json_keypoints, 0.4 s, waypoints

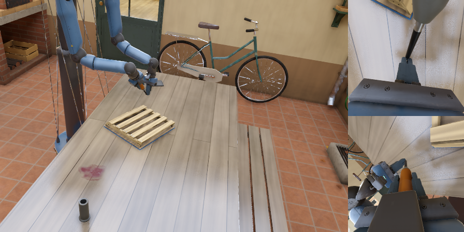R 435 46 183, 0 64 -76, -25 -74 -62, 30. L 436 158 73, 0 -22 -98, -100 0 0, 2. Base. Camera 1273 -1474 1065, -30 79 -54, 90 42 12
{"right": {"points": [434.4, -31.6, 275.2, 440.9, 64.2, 199.1, 428.3, 27.3, 167.9]}, "left": {"points": [436.3, 184.5, 190.2, 425.6, 158.4, 73.0, 447.3, 158.4, 73.0]}, "base": [0.0, 0.0, 0.000]}

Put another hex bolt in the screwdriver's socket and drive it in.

{"right": {"points": [434.5, -31.8, 276.0, 436.9, 53.2, 190.6, 431.6, 37.8, 177.7]}, "left": {"points": [436.3, 184.5, 189.9, 418.2, 158.4, 72.7, 454.9, 158.4, 72.8]}, "base": [-0.1, 0.1, 0.000]}
